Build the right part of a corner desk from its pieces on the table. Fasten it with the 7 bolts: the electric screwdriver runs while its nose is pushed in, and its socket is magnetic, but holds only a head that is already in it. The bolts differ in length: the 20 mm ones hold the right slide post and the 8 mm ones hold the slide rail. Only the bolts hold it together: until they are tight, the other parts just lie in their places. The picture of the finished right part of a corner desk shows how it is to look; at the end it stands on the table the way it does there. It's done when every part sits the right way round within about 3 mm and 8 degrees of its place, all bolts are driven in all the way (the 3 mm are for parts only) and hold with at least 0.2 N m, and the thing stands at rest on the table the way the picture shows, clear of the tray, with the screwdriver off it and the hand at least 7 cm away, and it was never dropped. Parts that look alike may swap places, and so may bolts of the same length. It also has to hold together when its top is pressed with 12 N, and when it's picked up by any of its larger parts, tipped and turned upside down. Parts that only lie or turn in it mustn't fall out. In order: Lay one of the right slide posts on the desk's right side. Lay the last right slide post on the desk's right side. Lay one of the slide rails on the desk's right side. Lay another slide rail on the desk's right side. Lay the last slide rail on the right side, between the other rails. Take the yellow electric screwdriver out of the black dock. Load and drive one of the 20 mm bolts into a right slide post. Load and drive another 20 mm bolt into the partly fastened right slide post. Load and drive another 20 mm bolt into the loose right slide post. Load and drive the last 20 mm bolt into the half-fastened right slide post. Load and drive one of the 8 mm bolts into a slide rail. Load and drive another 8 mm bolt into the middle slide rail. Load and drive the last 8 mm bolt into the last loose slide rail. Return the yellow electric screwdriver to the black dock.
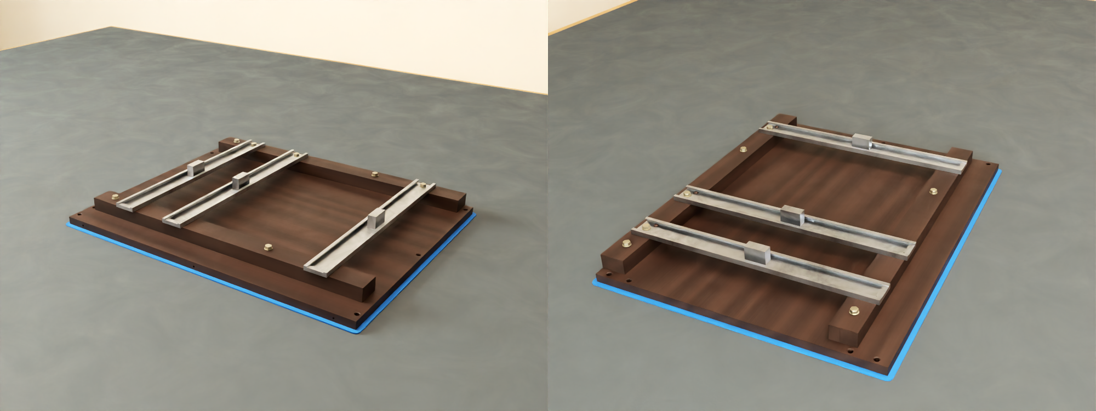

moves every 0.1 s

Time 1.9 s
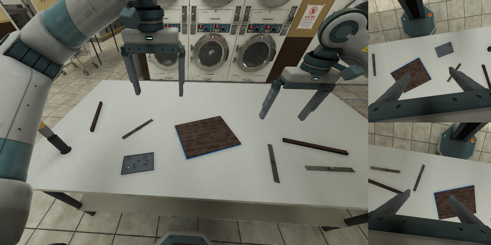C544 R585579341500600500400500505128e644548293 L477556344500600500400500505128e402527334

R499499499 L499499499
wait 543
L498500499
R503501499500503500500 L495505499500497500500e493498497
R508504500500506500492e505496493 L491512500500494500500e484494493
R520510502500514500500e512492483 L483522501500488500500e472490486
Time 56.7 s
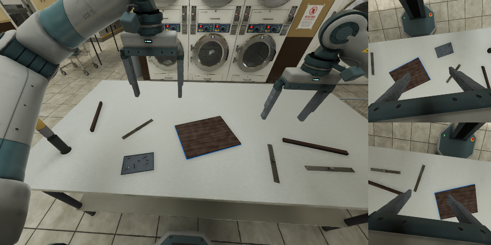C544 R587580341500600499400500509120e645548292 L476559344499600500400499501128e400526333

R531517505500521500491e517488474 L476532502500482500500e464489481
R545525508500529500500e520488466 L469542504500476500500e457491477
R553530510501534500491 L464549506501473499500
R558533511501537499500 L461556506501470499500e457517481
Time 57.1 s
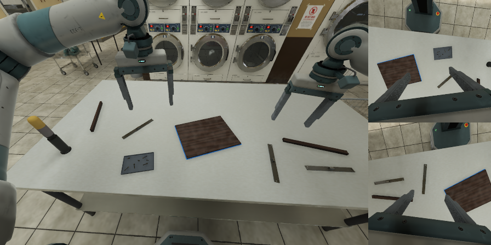C544 R601588344499600499408500539102e651545283 L467572346499600500403499476128e388523327

R559535511501538499492 L460560505500470499500
R559534512500539499500 L460562505500469500500
R559533512500539499491 L461562505500470500500
R559533513501539499500 L462557504500471500500
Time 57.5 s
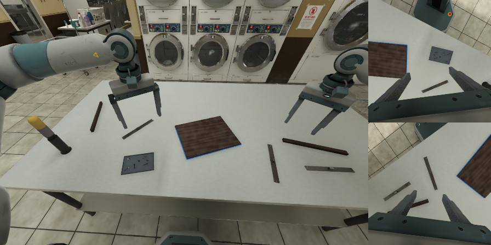C544 R619600348499600499432501573085e655549274 L454592348500600500417500445128e376533321

R558534513501539499491 L464550503500474500500e471527482
R558535513501539499500 L470537501500480500500
R559534513501539499491e502508496 L479525500501486500500
R561535512501539499500 L488513500501492500500
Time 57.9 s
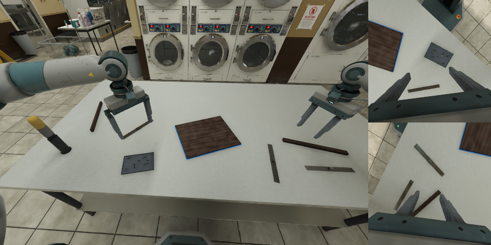C544 R638611353499600499469501595067e657552271 L446604349500600500431500428128e368540316

R562534512501539499492
R560534512501538499500
R556532511501536499496 L499500499
R548531510500531499500
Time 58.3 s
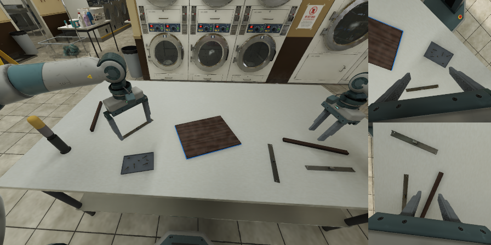C544 R657621356499600499510501599055e656554271 L445604349500600500432500426128e366540315

R538528509501525499500
R524522506501516499500
R512515503501509499500
R504508501
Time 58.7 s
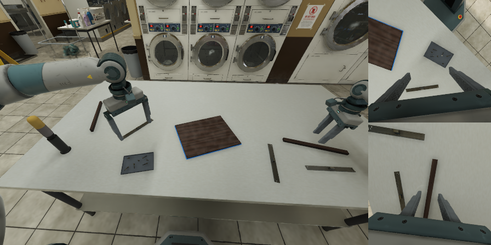C544 R665629358499600500529501596055e655557274 L445605349500600500432500427128e366540315

hold
hold
hold
hold
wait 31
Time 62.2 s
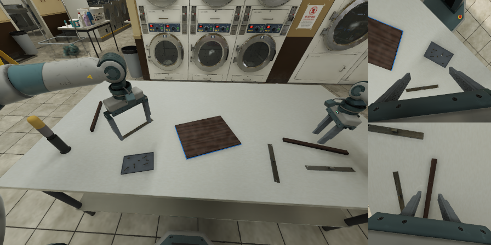C544 R666629359500600500529500596055e655558274 L445605349500600500432500427128e366540315

R499501499500500500493
R498508498
R498517498500500500494
R498527498
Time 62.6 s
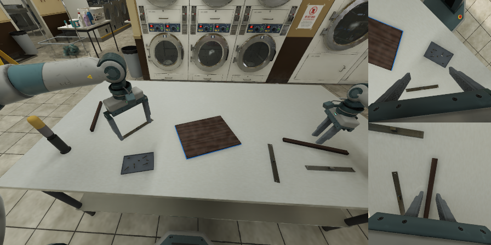C544 R665633358500600500529500596042e655558274 L445604349500600500432500427128e367540315

R498531499
R499531499
R498526499
R498518499
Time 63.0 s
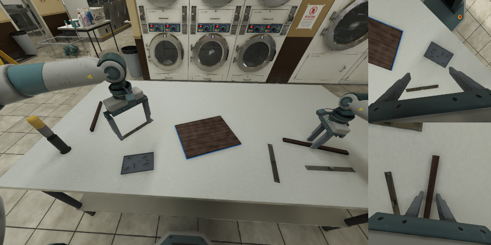C544 R665643358500600499529501596042e654562275 L445605349500600500432500427128e366540315

R498510499
hold
hold
hold
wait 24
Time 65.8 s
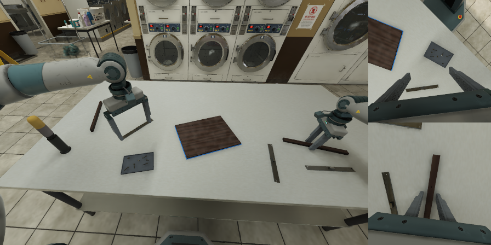C544 R665645358500600500529500596042e654563275 L445604349500600500432500427128e366540315

R499499499500500500460
R499499499500500500460
R499498499500500500465
hold
R499498499
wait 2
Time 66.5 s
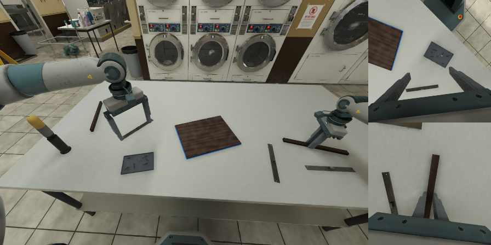C544 R665645358500600500529501596020e654563275 L445604349500600500432500427128e366540315

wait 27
R499494499
R499489500
R497481500
R493475501
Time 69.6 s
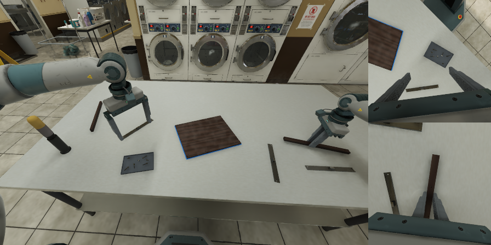C544 R665642358500600500529500596020e654562275 L445605349500600500432500427128e366540315

R482473503500498499500
R470474507500497500500
R455482510500495500500e495493512
R445489513500494500500
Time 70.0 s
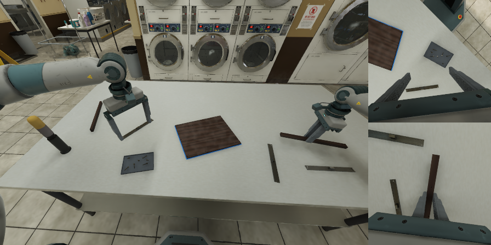C544 R655635361500600500526500597020e654560276 L445605349500600500432500427128e366541315

R437495514500492500500
R432496515500492500500
R430495516500492500500
R429493517500492500500
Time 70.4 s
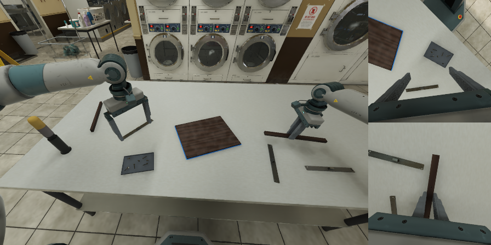C544 R634634366501600500517500599020e651560281 L445605349500600500432500427128e367541315

R429494519500492501500
R428495521500492501500
R428496520500492501500
R428495519500492500500e470501540
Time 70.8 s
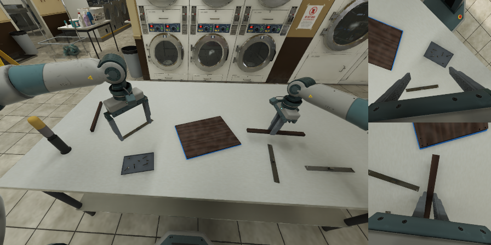C544 R612633372500600500509500600020e644562292 L445605349500600500432500427128e367541315

R428496518500492500500
R429498517500492500500
R430499517500492500500
R431497516501492500500
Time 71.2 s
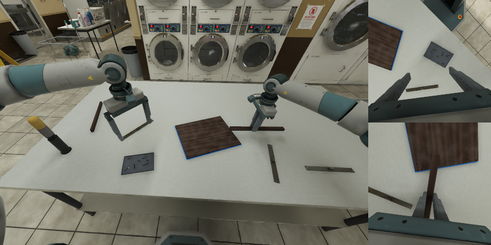C544 R590633378500600499500501600020e634563304 L445605349500600500432500427128e367541315

R432496515501492500500
R434497514501492501500
R433497514500492501500
R432496516500491500500
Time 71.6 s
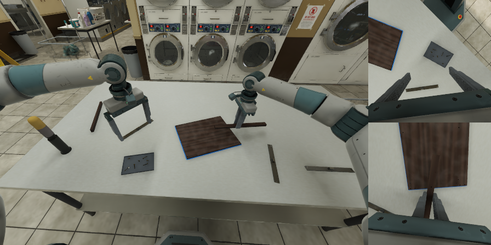C544 R568632383500600500491500600020e622563314 L445605348500600500432500427128e367541315

R430495516500491500500
R429495516501492500500
R430496516501492500500
R431497517501492500500
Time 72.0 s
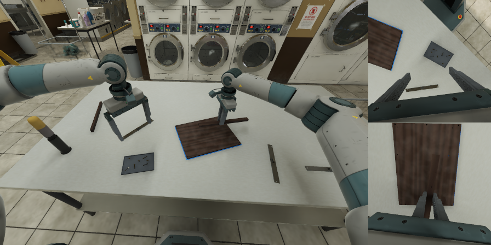C544 R546631388500600500482500598020e606563325 L445605348500600500432500427128e367541315

R432498517501492500500
R433499517501492500500
R439502515501493500500
R448507513501494500500
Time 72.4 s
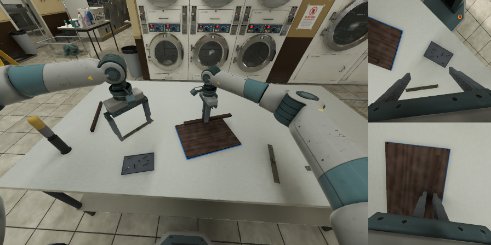C544 R525632394501600500473501596020e587563332 L445605348500600500432500427128e367541314

R464514509501496500500
R478519505
R490519502
R496515500
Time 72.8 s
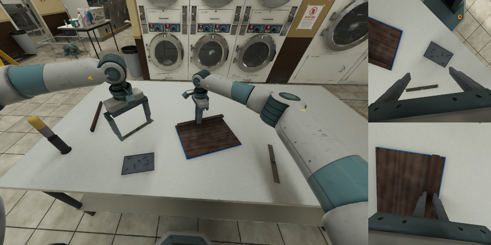C544 R518637396501600500471500596020e577565334 L445605348500600500432500427128e367541314

R499510499
hold
hold
hold
hold
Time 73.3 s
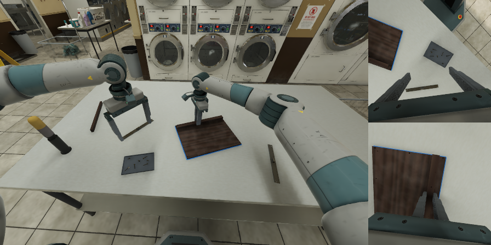C544 R517639396501600500471500596020e576567334 L445605348500600500432500427128e367541314

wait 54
R501501500
R501504500
R502507500
R502509499500499501500
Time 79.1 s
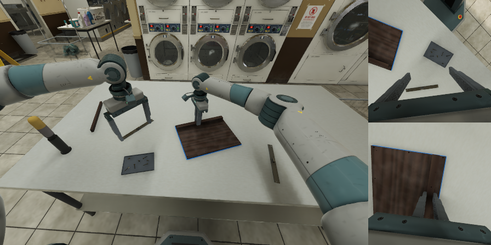C544 R517641396501600500471500596020e576568334 L445605348500600500432500427128e367541315

R502508499
R502506498
R501504498
R501503498
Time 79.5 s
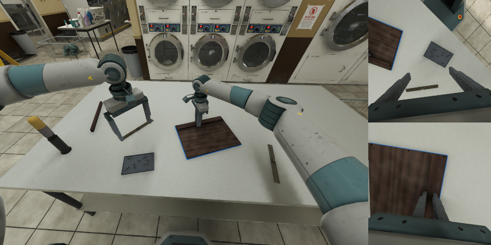C544 R518643396500600500470500595020e576569334 L445605348500600500432500427128e367541314

R501501499
hold
hold
R500500499500500500500
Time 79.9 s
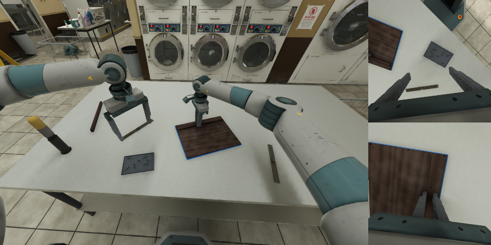C544 R518643396500600500470500595020e576569334 L445605348500600500432500427128e367541315

hold
hold
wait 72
R500500498500500500515
R500500498500500500514
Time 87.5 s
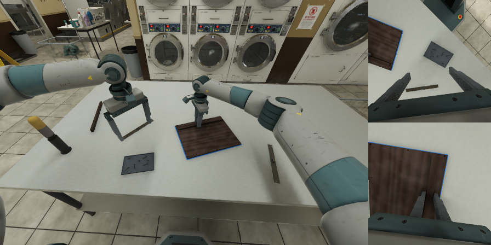C544 R518644396500600500470500595036e576569334 L445605348500600500432500427128e367541315

hold
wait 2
R502497500
R502495500
R502487500
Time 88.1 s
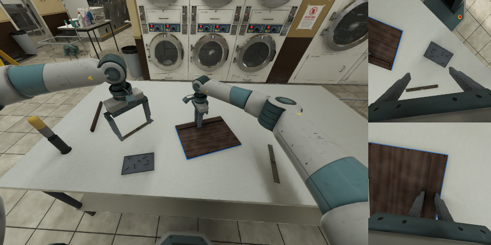C544 R518643396500600500470500595034e576569334 L445605348500600500432500427128e367541314

R502480500
R502472499
R501468498
R500470498
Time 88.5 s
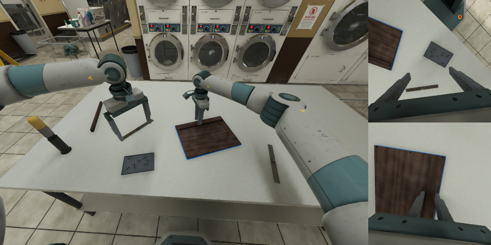C544 R518636396500600500470500595034e577565334 L445605348500600500432500427128e367541314

R500477499
R500485499
hold
hold
